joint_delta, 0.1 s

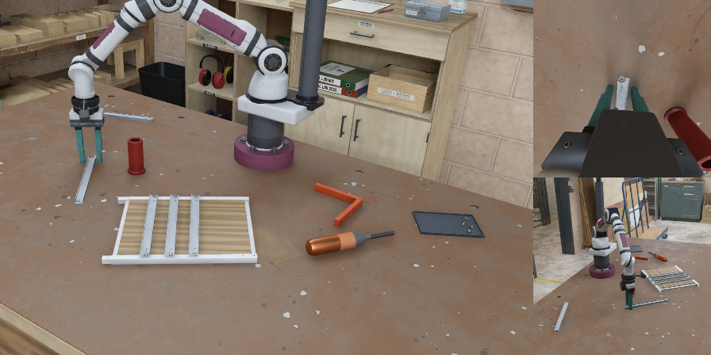R joints 48 54 83 -13 50 79, 319 -348 12, 0 1 -100, -64 77 0, 32. Camera 1260 739 690, -77 -44 -46, -52 85 6

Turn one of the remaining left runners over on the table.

R500501499500500499503
